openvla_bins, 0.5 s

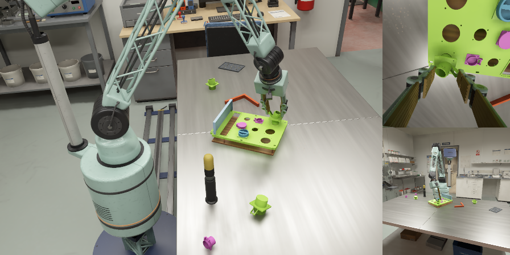R 382 -79 1530, 27 52 81, -89 -19 42, 56. Base. Camera 1708, -9 -82 -57

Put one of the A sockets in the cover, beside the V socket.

126 134 126 143 131 120 70 128 128 128
